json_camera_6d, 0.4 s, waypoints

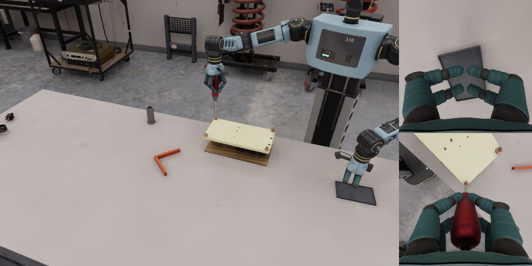R 76 -211 1427, 4 84 54, -91 26 -33, 5, tips 20 -11 130, 19 11 129, -19 6 128, -19 -8 128. L 612 204 1218, -5 79 62, 51 -51 69, 4, tips 19 10 109, 19 -11 109, -19 -11 109, -19 10 109. Base. Camera 929, 0 -81 -59
{"right": {"position": [0.076, -0.211, 1.427], "rotation": [0.422, 0.478, -0.770, -0.905, 0.264, -0.333], "gripper": 0.005, "thumb": [0.020, -0.011, 0.130], "index": [0.019, 0.011, 0.129], "middle": [-0.019, 0.006, 0.128], "ring": [-0.019, -0.008, 0.128]}, "left": {"position": [0.612, 0.204, 1.218], "rotation": [-0.857, -0.351, 0.379, 0.514, -0.508, 0.691], "gripper": 0.004, "thumb": [0.019, 0.010, 0.109], "index": [0.019, -0.011, 0.109], "middle": [-0.019, -0.011, 0.109], "ring": [-0.019, 0.010, 0.109]}, "base": [0.000, 0.000, 0.000]}

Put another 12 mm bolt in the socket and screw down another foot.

{"right": {"position": [0.076, -0.212, 1.427], "rotation": [0.422, 0.476, -0.772, -0.906, 0.261, -0.334], "gripper": 0.000, "thumb": [0.019, -0.001, 0.126], "index": [0.019, -0.004, 0.122], "middle": [-0.018, -0.004, 0.123], "ring": [-0.018, 0.004, 0.122]}, "left": {"position": [0.611, 0.218, 1.200], "rotation": [-0.999, -0.024, -0.043, -0.020, -0.594, 0.804], "gripper": 0.004, "thumb": [0.019, 0.010, 0.110], "index": [0.019, -0.010, 0.109], "middle": [-0.019, -0.010, 0.109], "ring": [-0.019, 0.010, 0.109]}, "base": [0.000, 0.000, 0.000]}
